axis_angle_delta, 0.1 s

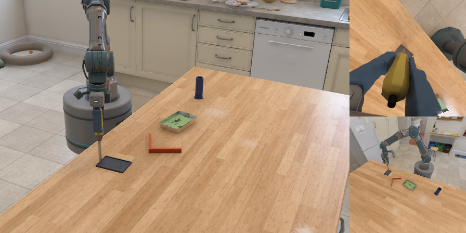R 346 -485 156, -1 -1 -100, -47 88 0, 30. Base. Camera 1198 -1686 914, -37 82 -44, 90 43 3

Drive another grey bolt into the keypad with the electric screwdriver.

position: 0.3 0.5 0.5; rotation: -0.59 0.25 0.77 3.9; gripper: 2.1
base: 0.0 0.0 0.0
